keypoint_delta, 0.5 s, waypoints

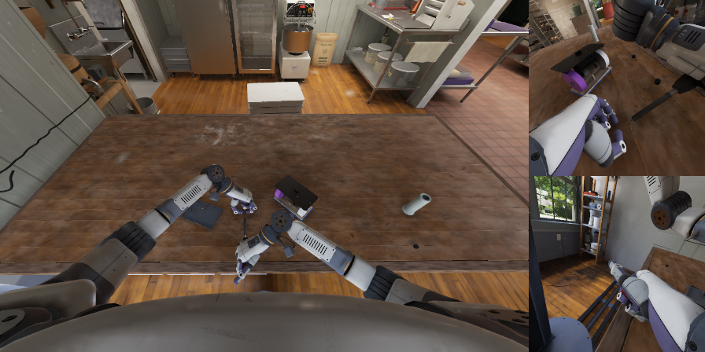R -62 677 108, -16 85 -50, -94 -29 -19, 0, tips 68 94 80, 21 42 76, 5 34 62, -11 31 59, -28 41 70. L -84 695 337, 3 94 -35, -100 0 -9, 4, tips 17 -33 106, 18 -61 108, 7 -43 74, -10 -40 66, -21 -39 59. Base. Head 0 52. Camera 699, 0 79 61, 100 0 0

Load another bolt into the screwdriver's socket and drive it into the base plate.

R500492491502500501502500501t496502500i500500498m500501497r499502498l500500498 L500500500504500500495500499t499500499i499500500m500500500r500500500l500500500 B500500500 E500500
